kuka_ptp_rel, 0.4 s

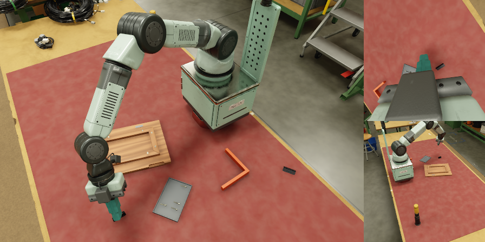R joints -12 57 17 75 19 37 -56, 563 296 933, 6 48 -88, 89 -42 -17, 0. Camera 551 655 1690, -33 -57 -76, -86 51 -1

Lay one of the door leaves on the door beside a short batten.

PTP_REL {A1 -5.57, A2 1.48, A3 -5.65, A4 -3.23, A5 -16.17, A6 7.52, A7 -3.54}
GRIP(0.5)
